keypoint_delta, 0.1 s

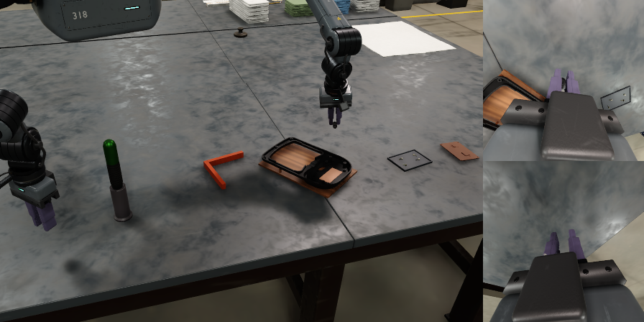R -446 667 738, 0 100 0, 87 0 -49, 22. L 304 671 1234, 14 96 25, 99 -11 -10, 12. Base. Camera 758, 0 56 83, 100 0 0

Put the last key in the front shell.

R500500499500499500500499500 L486501471502499502512497509 B500500500
